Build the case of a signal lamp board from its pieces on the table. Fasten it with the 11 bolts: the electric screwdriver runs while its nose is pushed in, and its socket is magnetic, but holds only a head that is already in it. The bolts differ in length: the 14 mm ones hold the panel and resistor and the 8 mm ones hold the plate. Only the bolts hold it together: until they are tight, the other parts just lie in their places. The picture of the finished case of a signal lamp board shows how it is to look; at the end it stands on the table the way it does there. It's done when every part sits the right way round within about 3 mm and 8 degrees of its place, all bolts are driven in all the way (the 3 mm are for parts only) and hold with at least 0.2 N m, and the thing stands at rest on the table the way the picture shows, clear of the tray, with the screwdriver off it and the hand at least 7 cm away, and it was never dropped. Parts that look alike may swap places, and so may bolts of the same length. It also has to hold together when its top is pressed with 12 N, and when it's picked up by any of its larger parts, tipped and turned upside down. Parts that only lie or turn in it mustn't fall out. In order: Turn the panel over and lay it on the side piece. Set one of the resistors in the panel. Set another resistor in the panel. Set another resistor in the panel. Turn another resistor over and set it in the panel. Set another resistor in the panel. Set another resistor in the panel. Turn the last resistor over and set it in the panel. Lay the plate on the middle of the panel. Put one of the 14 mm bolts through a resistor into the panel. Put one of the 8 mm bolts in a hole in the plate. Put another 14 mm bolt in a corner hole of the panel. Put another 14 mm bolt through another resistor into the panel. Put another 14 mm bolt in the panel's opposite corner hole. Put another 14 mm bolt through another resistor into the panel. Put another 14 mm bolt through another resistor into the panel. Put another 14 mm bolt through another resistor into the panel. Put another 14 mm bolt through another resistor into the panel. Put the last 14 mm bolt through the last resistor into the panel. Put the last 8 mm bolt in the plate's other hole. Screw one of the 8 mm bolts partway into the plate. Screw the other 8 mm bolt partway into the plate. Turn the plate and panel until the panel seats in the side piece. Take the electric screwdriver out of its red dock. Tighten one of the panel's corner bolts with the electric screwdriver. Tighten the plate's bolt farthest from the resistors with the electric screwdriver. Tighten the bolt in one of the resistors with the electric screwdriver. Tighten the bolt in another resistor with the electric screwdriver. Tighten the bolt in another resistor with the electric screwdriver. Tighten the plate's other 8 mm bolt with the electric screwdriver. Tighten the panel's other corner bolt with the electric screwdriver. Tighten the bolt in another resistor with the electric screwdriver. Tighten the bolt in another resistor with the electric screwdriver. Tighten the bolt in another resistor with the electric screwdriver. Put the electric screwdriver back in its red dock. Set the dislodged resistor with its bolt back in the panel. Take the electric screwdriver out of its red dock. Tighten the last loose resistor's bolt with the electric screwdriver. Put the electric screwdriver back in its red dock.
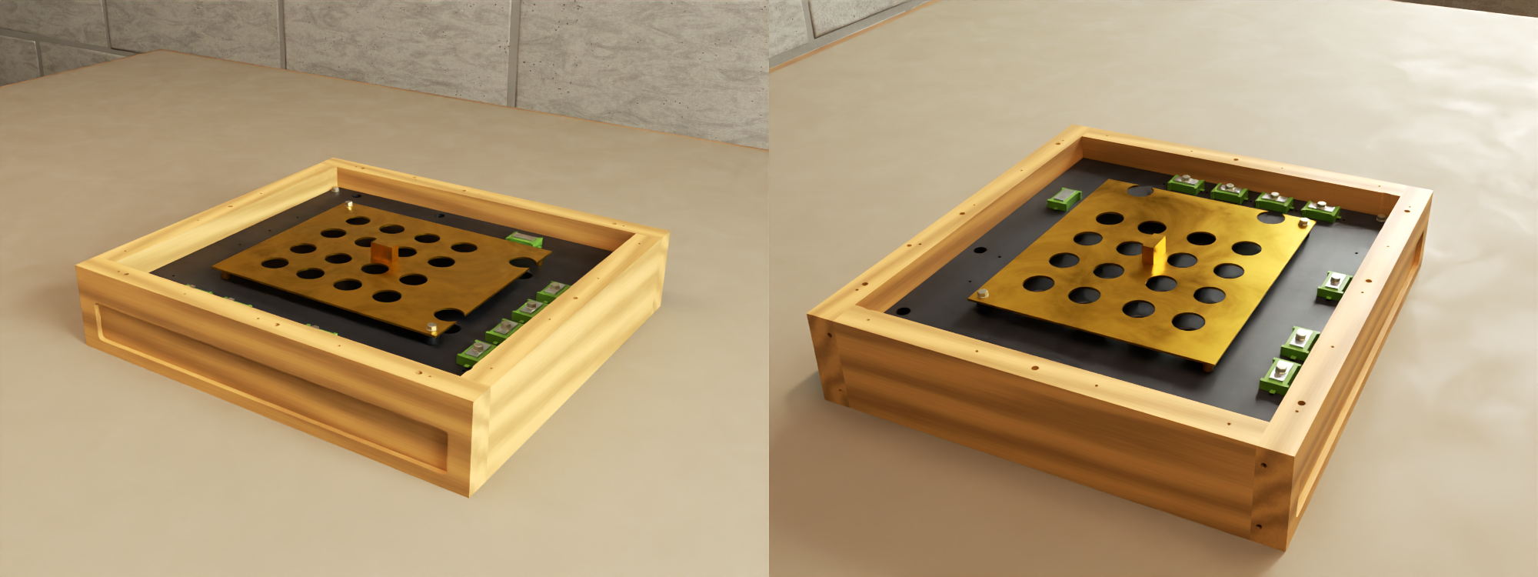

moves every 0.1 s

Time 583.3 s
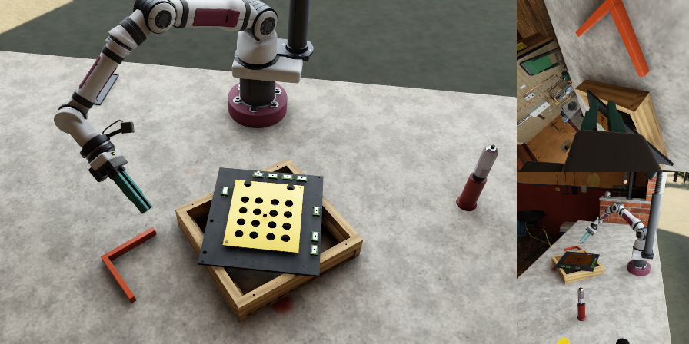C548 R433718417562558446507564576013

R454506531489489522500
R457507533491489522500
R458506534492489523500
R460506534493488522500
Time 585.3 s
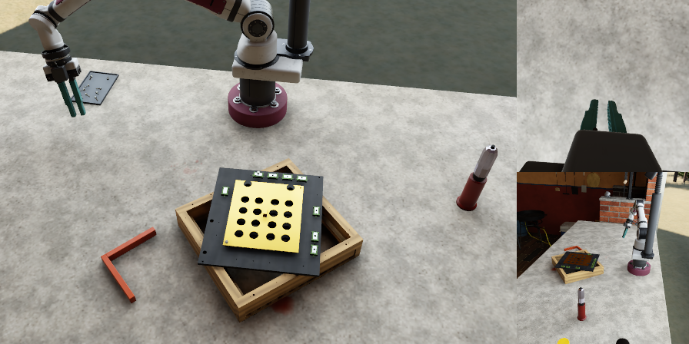C548 R373730509516595473402511481014

R493505554505479508500
R497505553506479507500
R500505552506480506500
R502506550506480504500
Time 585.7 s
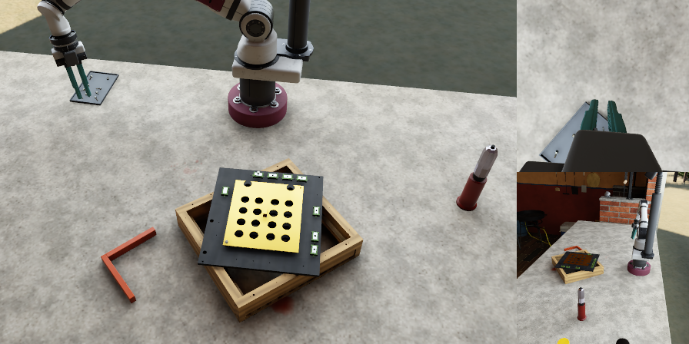C548 R371732531512598483412503454014

R503509539505484502500
R503515522503491501500
R502518509501496501500
R501517503
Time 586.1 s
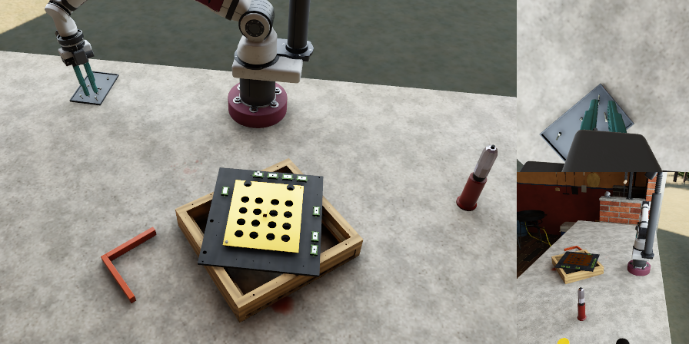C548 R372738540512598487418503443014

R501511501
R500505501501500500500
R500501500
hold
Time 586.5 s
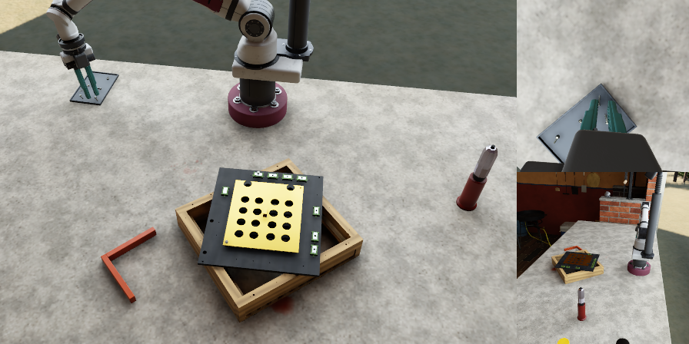C548 R372740540512599488418504443014

hold
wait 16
R501501501
R502503502500500500503
R502503503
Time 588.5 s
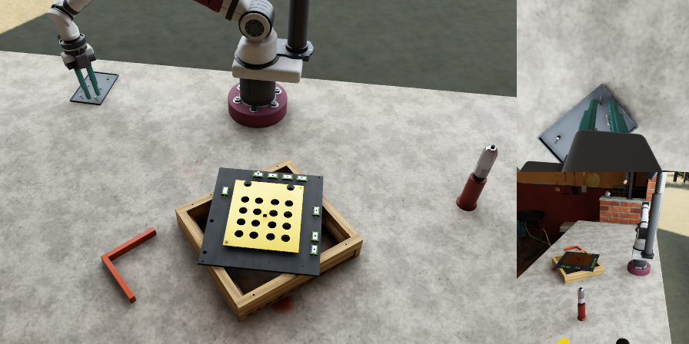C548 R373741540512599488418503443017

R502503503500500500494
R501503502
R501504502
R500504501
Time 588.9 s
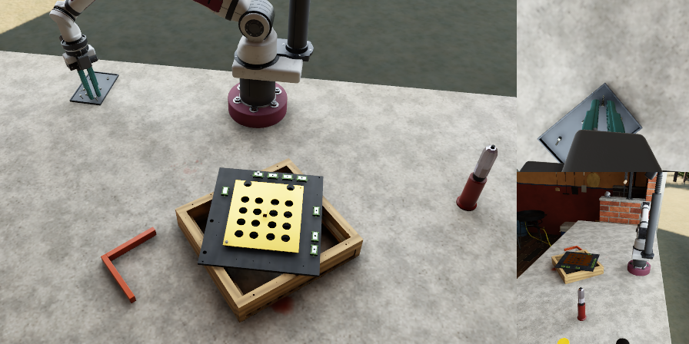C548 R373742542512599488418504443011

R500503500
R500502500
R500503500
R500503500
R500500500
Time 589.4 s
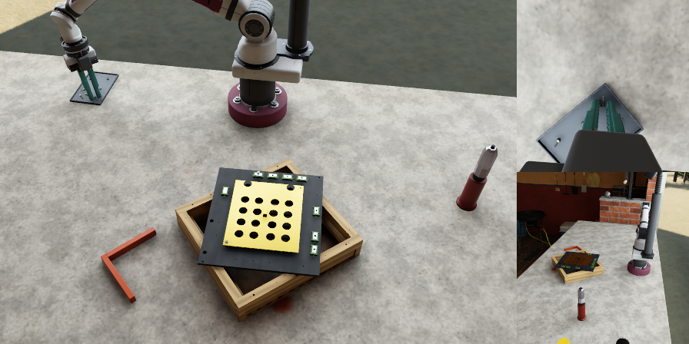C548 R373743542512599488418503443011

hold
hold
hold
hold
hold
hold
R500500500500500500489
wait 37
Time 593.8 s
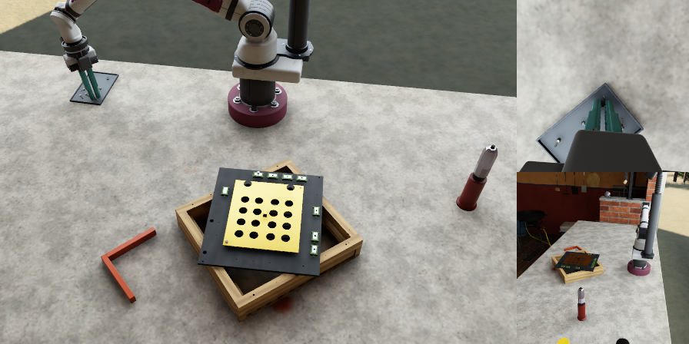C548 R373743542512599488418503443006

R500494499
R500486498
R498483488499505499500
R495486473498513498500
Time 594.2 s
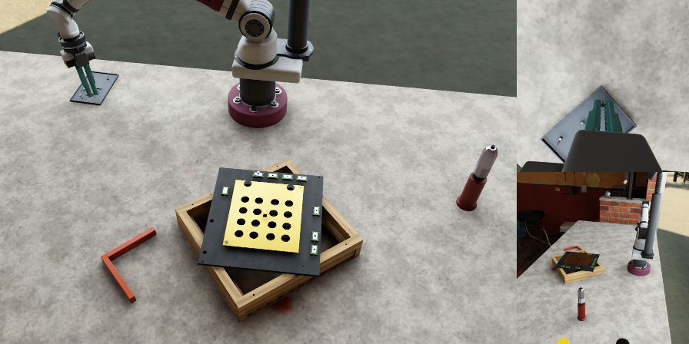C548 R373738538512598487415504448006

R494490460497518497500
R496493453496521496500
R498495450495522494500
R498496449495522494500
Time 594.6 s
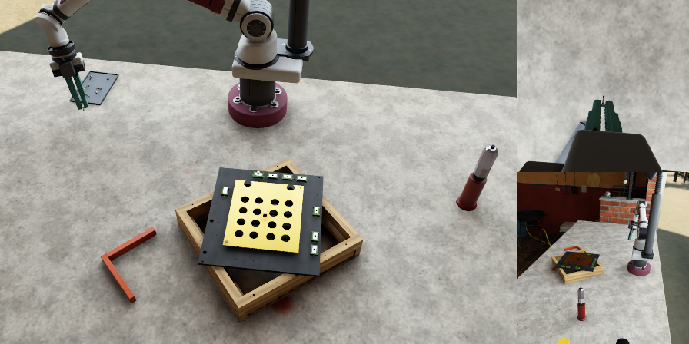C548 R371735518514597478403509476006

R500496449495522493500
R502495449495521492500
R505495449495521490500
R507495449495521489500
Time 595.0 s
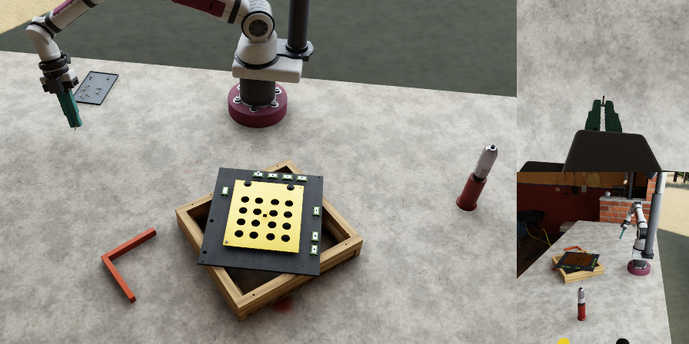C548 R373733496518593468402521505006

R510495449496520488500
R512494450496519488500
R514494451497519487500
R516495451497519485500
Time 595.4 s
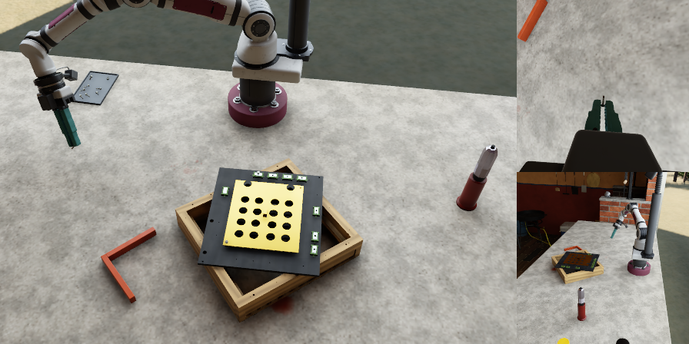C548 R379730475525588459413539531006

R518495450498518484500
R519495450499518484500
R521495451499517483500
R524494452500516482500
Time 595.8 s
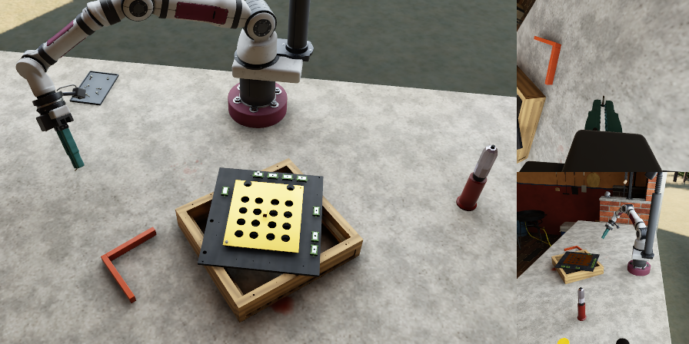C548 R387728454534580452436558550006

R527494454501516481500
R530495456502515480500
R532495457502514480500
R533494457503514479500
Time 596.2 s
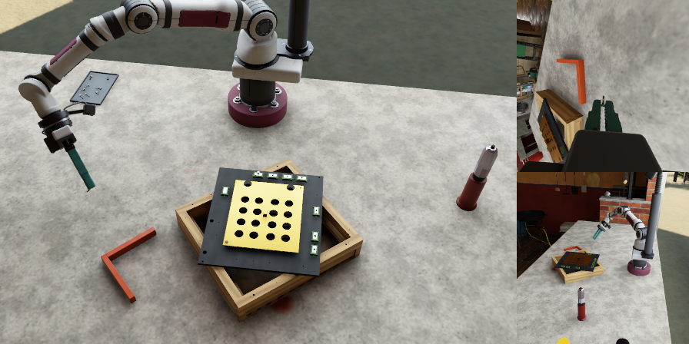C548 R399726438544573447462568562006

R535494458505513479500
R537493459506512478500
R538493461507511478500
R539493463507510478500
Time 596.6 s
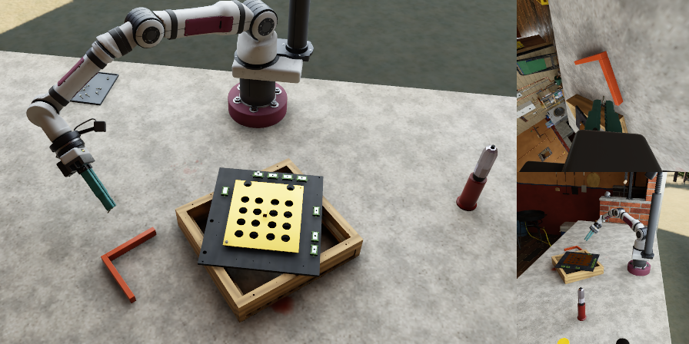C548 R416722419557561445500567574006

R541493464508510477500
R543494465510509477500
R545495467511507477500
R547495469512507477500
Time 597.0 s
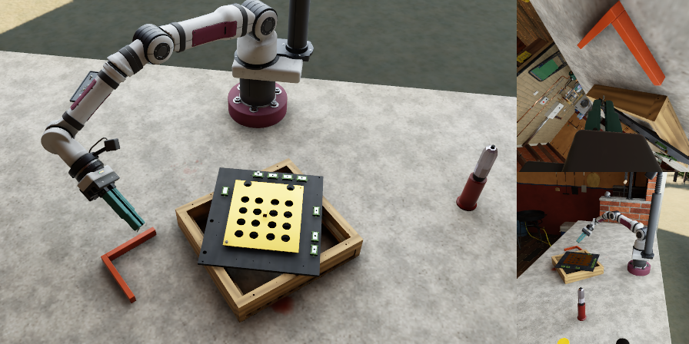C548 R433720406568550447526552582006

R548494472513506477500
R548494474514505478500
R549494476515504478500
R550495478516503478500
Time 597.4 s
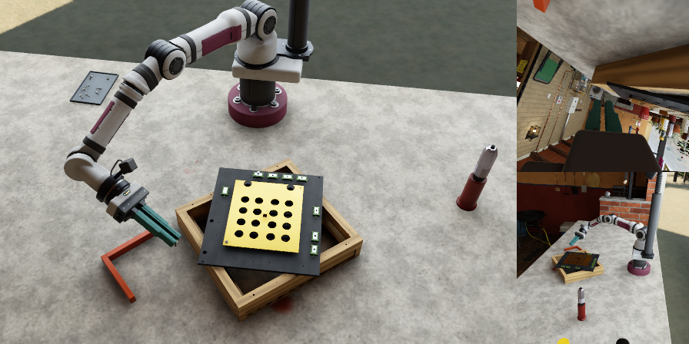C548 R456717394580536452545517588006

R542500483513502482500
R528508489508501488500
R515512495504501494500
R505513498
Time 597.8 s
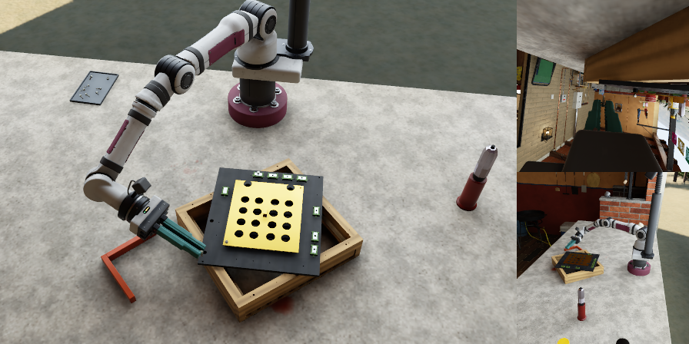C548 R467720390584529454548500588006

R501510500
R500504500500500500500
hold
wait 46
R500501500
